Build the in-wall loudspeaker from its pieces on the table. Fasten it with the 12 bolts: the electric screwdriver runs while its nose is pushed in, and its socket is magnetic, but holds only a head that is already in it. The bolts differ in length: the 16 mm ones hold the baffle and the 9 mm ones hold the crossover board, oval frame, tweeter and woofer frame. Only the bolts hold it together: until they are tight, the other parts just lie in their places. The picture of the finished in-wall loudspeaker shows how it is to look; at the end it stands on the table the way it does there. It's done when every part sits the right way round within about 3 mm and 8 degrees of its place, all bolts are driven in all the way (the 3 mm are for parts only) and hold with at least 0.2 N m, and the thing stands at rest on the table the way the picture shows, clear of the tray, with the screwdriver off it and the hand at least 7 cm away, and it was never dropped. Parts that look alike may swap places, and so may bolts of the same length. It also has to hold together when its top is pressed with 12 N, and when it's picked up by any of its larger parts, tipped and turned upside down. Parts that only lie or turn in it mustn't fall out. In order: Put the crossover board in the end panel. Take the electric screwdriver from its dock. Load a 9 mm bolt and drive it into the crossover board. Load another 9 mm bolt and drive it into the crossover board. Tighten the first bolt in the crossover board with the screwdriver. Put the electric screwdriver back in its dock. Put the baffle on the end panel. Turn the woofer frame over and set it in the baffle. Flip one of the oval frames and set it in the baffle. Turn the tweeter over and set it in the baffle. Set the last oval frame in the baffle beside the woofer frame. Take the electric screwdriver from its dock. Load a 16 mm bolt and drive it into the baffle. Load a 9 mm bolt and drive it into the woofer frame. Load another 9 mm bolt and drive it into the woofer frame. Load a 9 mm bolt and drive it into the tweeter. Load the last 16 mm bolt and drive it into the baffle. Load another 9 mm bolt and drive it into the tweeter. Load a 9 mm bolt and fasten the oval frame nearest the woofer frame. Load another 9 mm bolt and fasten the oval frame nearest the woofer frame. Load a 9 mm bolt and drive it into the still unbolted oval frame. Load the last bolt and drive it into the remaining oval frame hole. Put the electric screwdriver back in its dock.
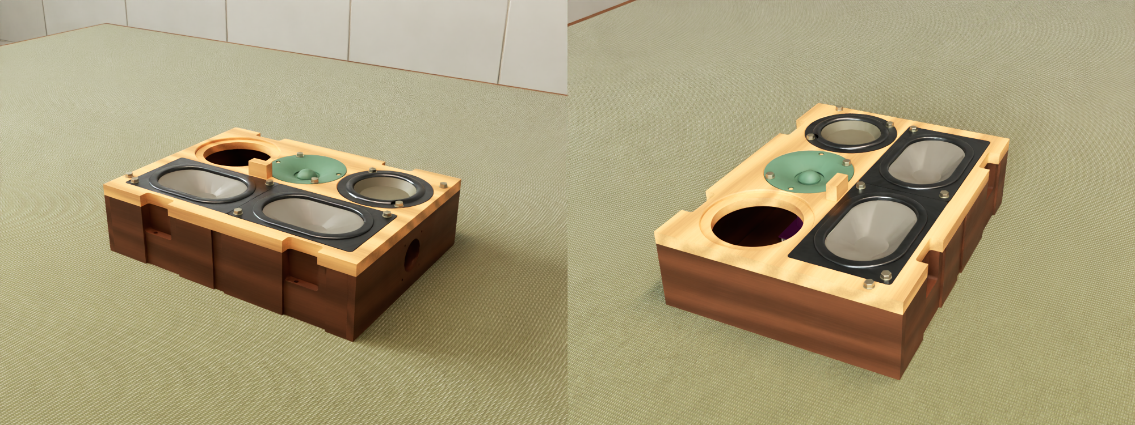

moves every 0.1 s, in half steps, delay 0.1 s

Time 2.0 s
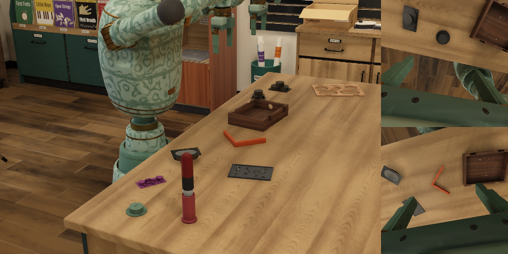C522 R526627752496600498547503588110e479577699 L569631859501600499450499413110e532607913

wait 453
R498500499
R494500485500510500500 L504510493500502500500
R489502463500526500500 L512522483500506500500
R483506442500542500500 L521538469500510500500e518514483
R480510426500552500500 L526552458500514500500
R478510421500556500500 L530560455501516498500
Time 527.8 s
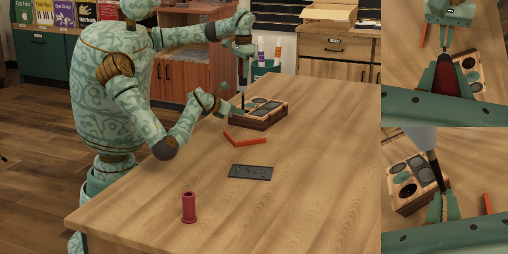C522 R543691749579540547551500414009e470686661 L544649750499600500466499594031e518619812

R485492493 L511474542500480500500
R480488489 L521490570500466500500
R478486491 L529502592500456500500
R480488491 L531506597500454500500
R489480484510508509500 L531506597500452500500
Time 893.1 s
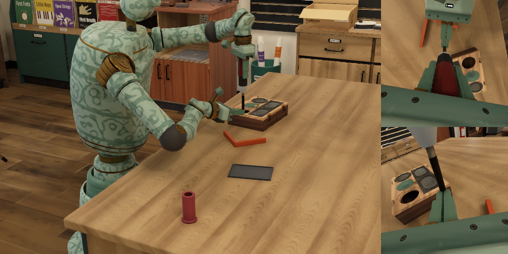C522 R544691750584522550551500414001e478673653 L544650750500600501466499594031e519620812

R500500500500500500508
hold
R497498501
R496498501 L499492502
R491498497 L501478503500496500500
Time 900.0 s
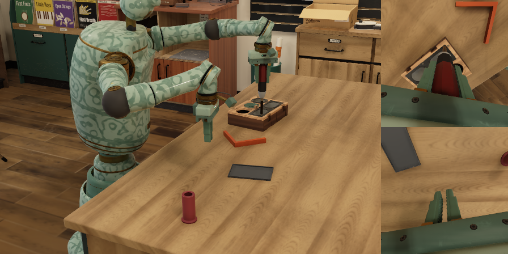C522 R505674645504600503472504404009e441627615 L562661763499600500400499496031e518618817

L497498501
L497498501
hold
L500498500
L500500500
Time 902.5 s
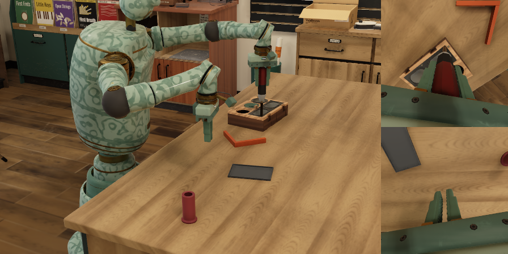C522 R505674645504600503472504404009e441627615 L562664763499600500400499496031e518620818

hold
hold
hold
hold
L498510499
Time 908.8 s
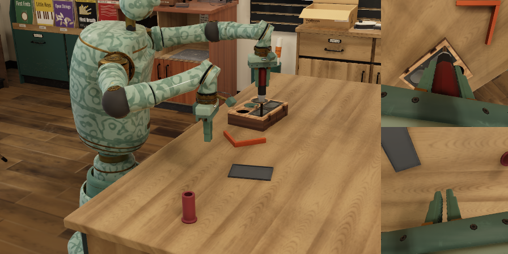C522 R505674645504600503472504404009e441627615 L562664763499600499400499496031e518620818

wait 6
L498504499
L498496499
L498492499
L499492502
L498480499
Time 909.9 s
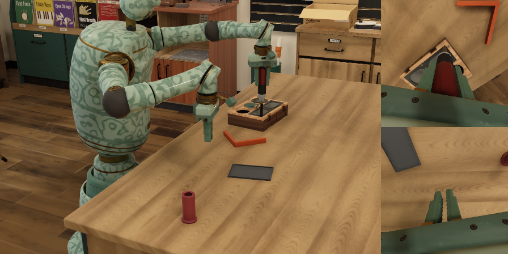C522 R505674645504600503472504404009e441627615 L562663763499600500400499496031e518620818

L498458499
L494440487
L489432469
L482442446
L476464427
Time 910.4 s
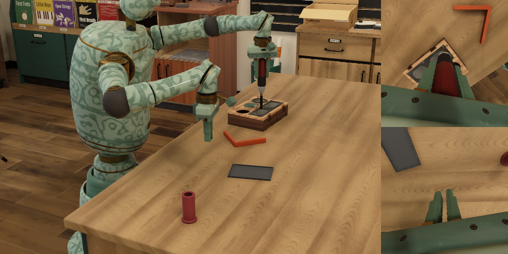C522 R505674645504600503472504404009e441627615 L561651759499600500400499496031e517611811

L475484424
L481494443
L487498464
L492498485
L496496494
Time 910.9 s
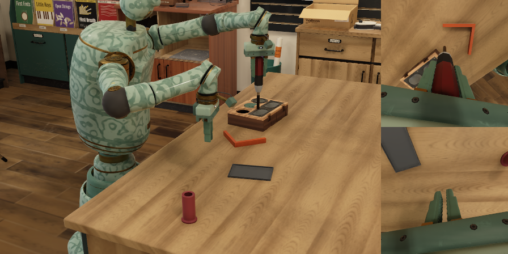C522 R505674645504600503472504404009e441627615 L556648744499600500400499497031e516609800

hold
hold
hold
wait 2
B500498499
B499494497
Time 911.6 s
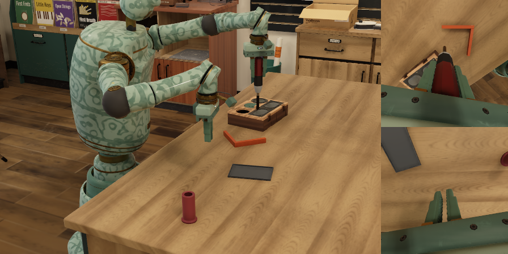C522 R505674645504600503472504404009e441627615 L556648743499600500400499497031e516609800

B497488494
B496482491
B495477488
B494472486
B493468484
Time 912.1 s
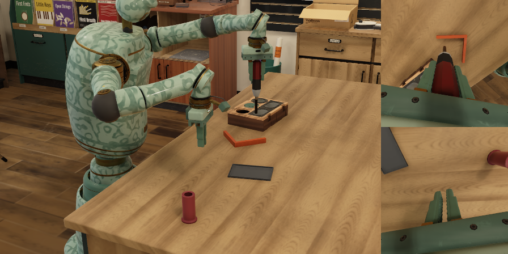C522 R498674632504600502469504405009e432627604 L552648728499600499400499500031e514609785

B493464482
B492459479
B490456477
B489452476
B489451475
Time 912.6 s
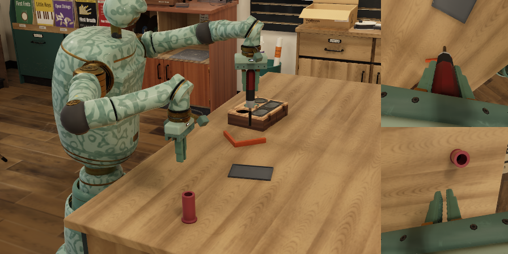C522 R482674606504600502462504408009e417627586 L543648698499600500400499507031e510609762

B489449474
B489447474
B488447473
B488446473
B488447473
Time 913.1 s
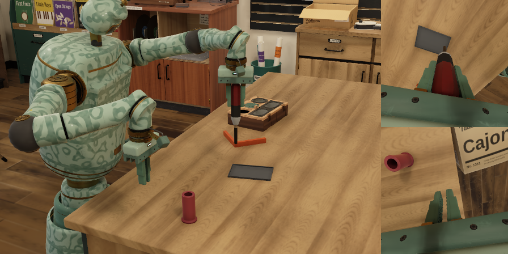C522 R454674570505600502452504412009e385627554 L525648655499600500402499518031e498609718

B489449474
B489451475
B490453476
B490454477
B491458479
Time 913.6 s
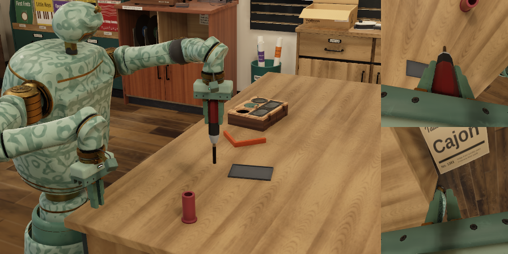C522 R430674544505600502445504417009e363627536 L508648622499600500404499526031e487609691

B492462481
B493467483
B494472485
B495476488
B496481491
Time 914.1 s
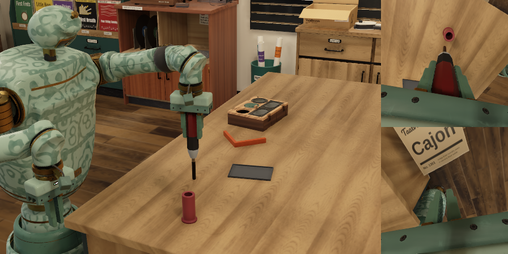C522 R410674525505600501440504420009e341627521 L493648598499600500405499533031e476609667

B497486493
B498493496
hold
hold
hold
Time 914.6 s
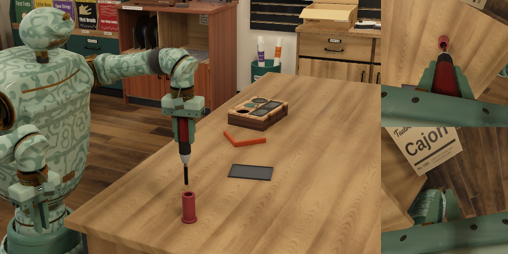C522 R405674521505600501438504421009e334627516 L489648593499600500406499534031e472609660

hold
hold
hold
hold
hold
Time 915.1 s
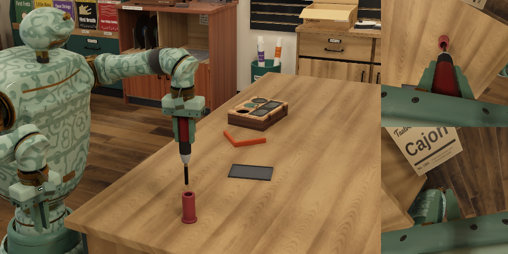C522 R405674520505600501438504421009e334627516 L489648592499600500406499534031e472609660

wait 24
L499500502
L501514503
L502532501
L502550501
L501562503
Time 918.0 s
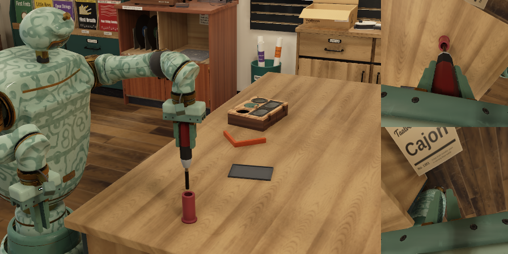C522 R405674520505600501438504421009e334627516 L489653592499600500406499534031e473612660

L501570504
L499570502
L499562502
L499550502
L497536501
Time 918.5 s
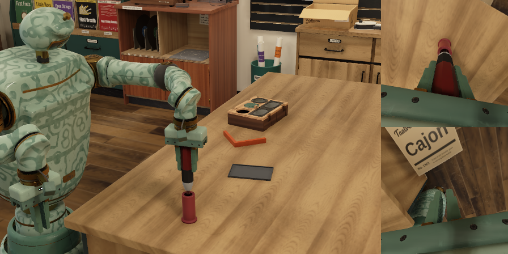C522 R405674520505600501438504421009e334627516 L489672593499600500406499534031e476623662

L497524501
L499510502
hold
hold
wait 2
L497500501500500500519
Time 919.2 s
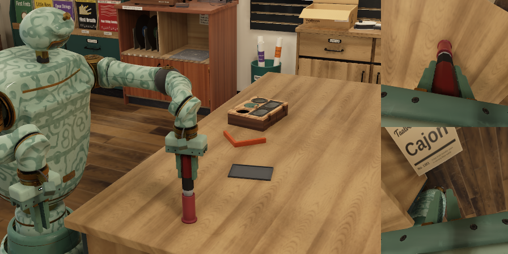C522 R405674520505600501438504421009e334627516 L489677593499600500406499534031e476627662

hold
hold
hold
L500488500
L500470500
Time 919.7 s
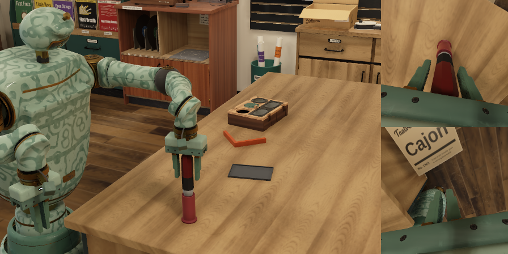C522 R405674520505600501438504421009e334627516 L489676593499600500406499534050e476626662

L500448500
L499428502
L499416502
L500414500
L500424500
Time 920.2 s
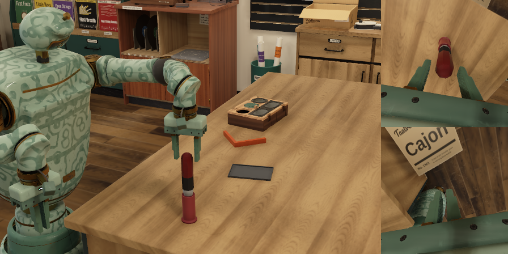C522 R405674520505600501438504421009e334627516 L489660593499600500406499534050e475618662

L498442499
L497464501
L499486502
hold
hold
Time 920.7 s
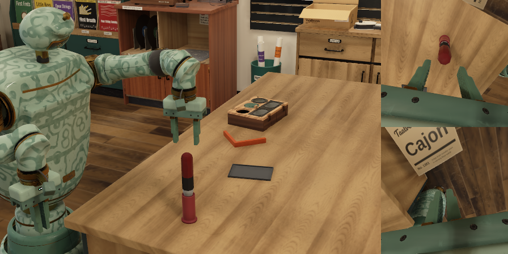C522 R405674520505600501438504421009e334627516 L489649593499600500406499534050e472611660

hold
hold
hold
hold
hold
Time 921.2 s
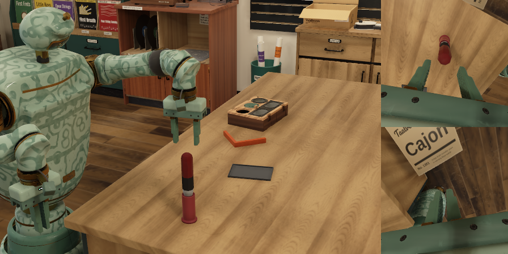C522 R405674520505600501438504421009e334627516 L489649593499600500406499534050e472611660

hold
hold
hold
hold
hold
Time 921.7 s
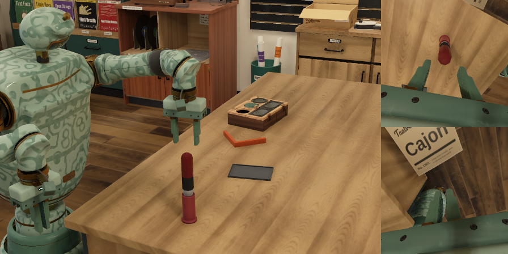C522 R405674520505600501438504421009e334627516 L489649593499600500406499534050e472611660

done
